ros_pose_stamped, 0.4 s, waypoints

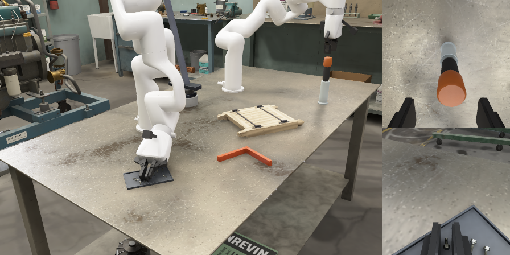R 354 -645 27, 34 -84 -43, -93 -38 0, 11. L 556 384 271, 0 0 -100, -2 -100 0, 62. Camera 1088 -1303 596, -58 71 -39, 78 62 -3
right_pose: {position: {x: 0.3545, y: -0.6450, z: 0.0273}, orientation: {x: 0.701, y: -0.471, z: 0.445, w: 0.298}}
right_gripper: {position: 0.0114}
left_pose: {position: {x: 0.5556, y: 0.3837, z: 0.2712}, orientation: {x: 1.000, y: -0.009, z: 0.000, w: 0.002}}
left_gripper: {position: 0.0619}

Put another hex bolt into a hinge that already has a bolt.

right_pose: {position: {x: 0.3535, y: -0.6444, z: 0.0253}, orientation: {x: 0.703, y: -0.472, z: 0.441, w: 0.297}}
right_gripper: {position: 0.0002}
